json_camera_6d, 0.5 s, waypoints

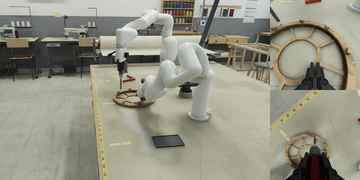R -106 -170 1647, -4 93 37, 38 -33 87, 32. L 56 53 1585, -16 41 90, 98 -5 20, 7. Camera 645, 2 -93 -35
{"right": {"position": [-0.106, -0.170, 1.647], "rotation": [-0.925, -0.171, 0.339, 0.378, -0.326, 0.867], "gripper": 0.032}, "left": {"position": [0.056, 0.053, 1.585], "rotation": [-0.125, -0.912, 0.390, 0.978, -0.048, 0.201], "gripper": 0.007}}

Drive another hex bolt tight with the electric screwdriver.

{"right": {"position": [-0.110, -0.162, 1.654], "rotation": [-0.925, -0.170, 0.341, 0.379, -0.325, 0.866], "gripper": 0.000}, "left": {"position": [0.056, 0.057, 1.586], "rotation": [-0.132, -0.909, 0.395, 0.978, -0.055, 0.201], "gripper": 0.008}}
